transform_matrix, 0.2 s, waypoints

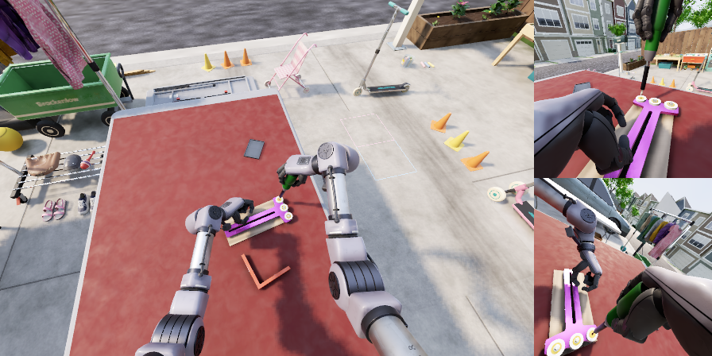R 631 -78 955, 3 18 -98, 32 93 18, 23, tips 15 28 124, 22 65 125, 5 67 125, -12 43 56, -28 40 51. L 569 68 801, -7 -54 -84, -94 32 -13, 5, tips 16 -32 108, 22 -60 109, 5 -44 74, -11 -40 66, -27 -38 59. Base. Head 0 58. Camera 229 0 1627, 53 0 -85, 0 -100 0
right matrix: -0.946 0.322 0.034 0.631 0.323 0.929 0.183 -0.078 0.028 0.184 -0.983 0.955; gripper: 0.023; thumb: 0.015 0.028 0.124; index: 0.022 0.065 0.125; middle: 0.005 0.067 0.125; ring: -0.012 0.043 0.056; little: -0.028 0.040 0.051
left matrix: -0.342 -0.937 -0.068 0.569 -0.777 0.322 -0.541 0.068 0.529 -0.132 -0.838 0.801; gripper: 0.005; thumb: 0.016 -0.032 0.108; index: 0.022 -0.060 0.109; middle: 0.005 -0.044 0.074; ring: -0.011 -0.040 0.066; little: -0.027 -0.038 0.059
base: 0.000 0.000 0.000
head: -0.001 1.012

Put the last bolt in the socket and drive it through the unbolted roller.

right matrix: -0.946 0.322 0.036 0.632 0.323 0.928 0.183 -0.078 0.026 0.185 -0.982 0.956; gripper: 0.008; thumb: 0.020 0.059 0.111; index: 0.021 0.048 0.119; middle: 0.005 0.052 0.119; ring: -0.012 0.042 0.056
left index: 0.022 -0.060 0.110
head: 0.001 1.012
